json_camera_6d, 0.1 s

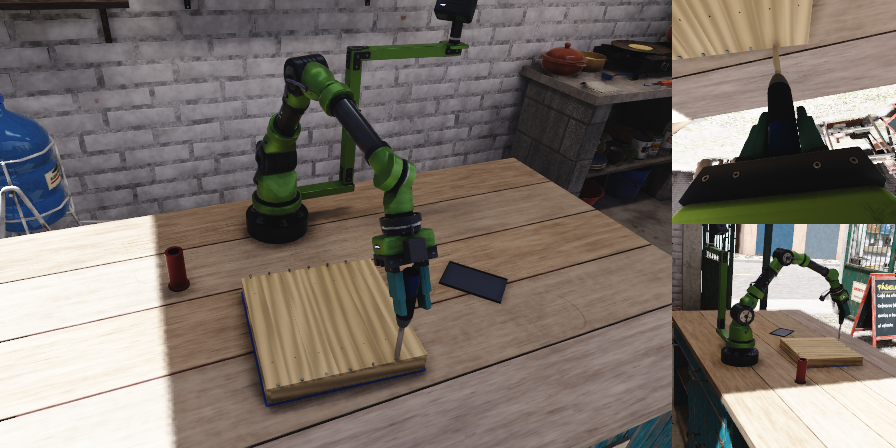R 128 135 816, 15 98 9, 92 -17 35, 36. Camera 751, 5 -84 -55
{"arm": {"position": [0.128, 0.135, 0.816], "rotation": [-0.355, -0.030, 0.934, 0.923, -0.170, 0.345], "gripper": 0.036}}

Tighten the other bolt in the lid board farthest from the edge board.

{"arm": {"position": [0.127, 0.128, 0.817], "rotation": [-0.362, -0.029, 0.932, 0.920, -0.174, 0.352], "gripper": 0.000}}
